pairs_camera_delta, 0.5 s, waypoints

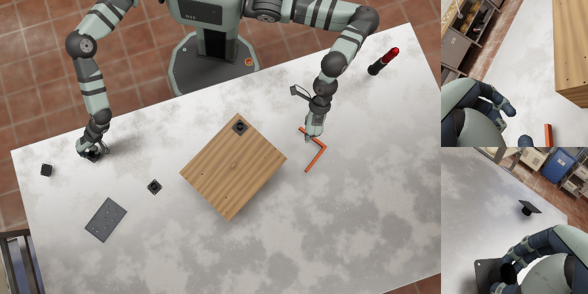R -501 27 1388, 6 41 91, -97 22 -4, 18, tips 12 23 104, 20 54 106, 5 54 105, -8 36 47. L 287 -56 1196, 1 15 99, 6 -99 15, 16, tips 14 -19 91, 14 -59 92, 6 -36 62, -8 -34 55. Base. Camera 1418, 0 -15 -99

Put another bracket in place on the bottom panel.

R: position x=+49 y=-10 z=-131 rotation rx=-0.1 ry=-2.2 rz=-15.5 grip=-15 thumb thumb_x=+1 thumb_y=+7 thumb_z=-2 index index_x=-1 index_y=-4 index_z=-1 middle middle_x=+1 middle_y=-4 middle_z=-1 ring ring_x=+0 ring_y=+0 ring_z=+0 | L: position x=+0 y=+0 z=+0 thumb thumb_x=+0 thumb_y=+0 thumb_z=+0 index index_x=+0 index_y=+0 index_z=+0 middle middle_x=+0 middle_y=+0 middle_z=+0 ring ring_x=+0 ring_y=+0 ring_z=+0 | base forward=+0 left=+0 turn_left=+0.0
